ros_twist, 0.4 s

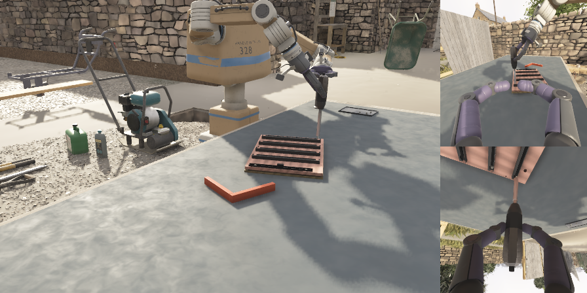R 580 -347 946, 47 40 -78, -64 76 0, 22, tips 0 -19 146, 0 20 145. L 479 -111 959, 41 -91 -1, -91 -41 0, 11, tips 0 14 129, 0 -13 130. Base. Camera 1080 -1542 1196, -57 75 -33, 80 60 0

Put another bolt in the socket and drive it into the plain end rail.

right_twist: {linear: {x: 0.007, y: -0.002, z: -0.003}, angular: {x: 0.00, y: 0.00, z: 0.00}}
right_gripper: {position: 0.007}
right_thumb: {thumb_x: 0.000, thumb_y: 0.000, thumb_z: 0.000}
right_index: {index_x: 0.000, index_y: 0.000, index_z: 0.000}
left_twist: {linear: {x: 0.000, y: 0.000, z: 0.000}, angular: {x: 0.00, y: 0.00, z: 0.00}}
left_gripper: {position: 0.011}
left_thumb: {thumb_x: 0.000, thumb_y: 0.000, thumb_z: 0.000}
left_index: {index_x: 0.000, index_y: 0.000, index_z: 0.000}
cmd_vel: {linear: {x: 0.000, y: 0.000}, angular: {z: 0.000}}
